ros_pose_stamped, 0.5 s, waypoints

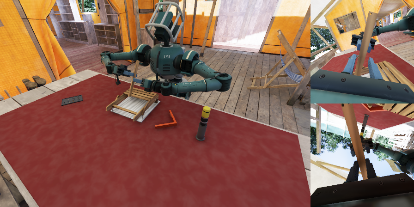R 409 -9 251, 0 100 0, -87 0 -50, 21. L 422 29 227, 0 -100 -1, -87 0 -50, 36. Base. Camera 996 571 598, -67 -48 -57, -57 82 -2
right_pose: {position: {x: 0.4086, y: -0.0090, z: 0.2507}, orientation: {x: -0.613, y: 0.353, z: 0.355, w: 0.612}}
right_gripper: {position: 0.0210}
left_pose: {position: {x: 0.4216, y: 0.0288, z: 0.2266}, orientation: {x: 0.357, y: -0.614, z: 0.610, w: 0.351}}
left_gripper: {position: 0.0359}
base: {forward: 0.0000, left: 0.0000, turn_left: 0.000}

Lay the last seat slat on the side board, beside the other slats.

right_pose: {position: {x: 0.4084, y: -0.0098, z: 0.2502}, orientation: {x: -0.613, y: 0.353, z: 0.355, w: 0.612}}
right_gripper: {position: 0.0151}
left_pose: {position: {x: 0.4226, y: 0.0111, z: 0.2265}, orientation: {x: 0.355, y: -0.613, z: 0.610, w: 0.353}}
base: {forward: 0.0000, left: -0.0002, turn_left: 0.000}
